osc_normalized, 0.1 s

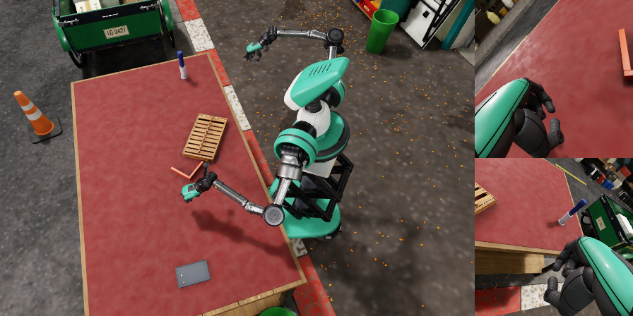R 540 -349 263, 0 0 -100, 97 26 0, 2, tips 18 34 106, 18 59 108, 6 43 74, -10 40 66, -21 39 59. L 465 510 74, 2 0 -100, -88 -48 -2, 2, tips 18 -34 106, 18 -60 108, 6 -43 74, -10 -41 66, -21 -39 60. Base. Camera -126 1098 1579, 27 -50 -83, -89 -45 -2

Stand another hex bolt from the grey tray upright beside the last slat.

[0.000, 0.000, 0.000, 0.000, 0.000, 0.000, 0.96, 0.000, 0.000, 0.000, 0.000, 0.000, 0.000, 0.000, 0.000, 0.000, 0.000, 0.000, 0.000, 0.000, 0.000, 0.000, -0.061, 0.128, -0.012, 0.009, 0.000, 0.072, 0.95, 0.000, 0.000, 0.000, 0.000, 0.000, 0.000, 0.000, 0.000, 0.000, 0.000, 0.000, 0.000, 0.000, 0.000, 0.000, 0.000, 0.000, 0.000]
